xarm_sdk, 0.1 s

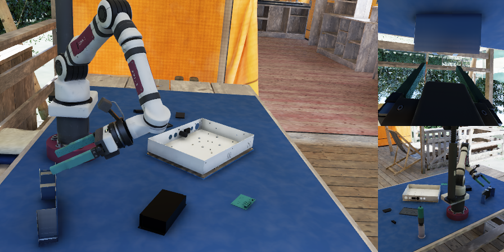R 52 -359 152, -90 -14 -42, 15 -99 2, 80. Camera 283 -1167 557, 7 93 -35, 100 -5 8
arm.set_servo_cartesian([51.8, -359.4, 151.9, 177.5, 64.9, 6.2])
arm.set_gripper_position(850)

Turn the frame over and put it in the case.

arm.set_servo_cartesian([59.3, -369.3, 138.4, 179.5, 65.6, 14.1])
